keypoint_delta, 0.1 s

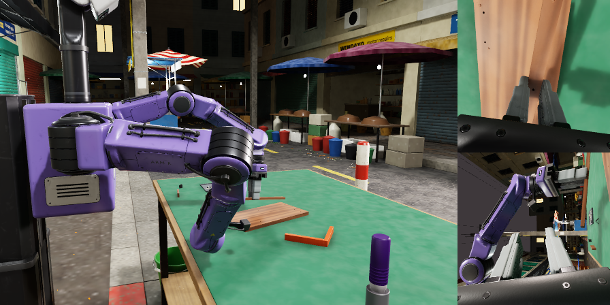R -13 289 1057, 21 -31 93, 7 95 30, 35. L 94 365 1284, -5 99 -16, -48 12 87, 18. Base. Camera 1203, 0 15 99, 100 0 0

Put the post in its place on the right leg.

R500500500500500500500500500 L513528500519499523505507555 B500500500
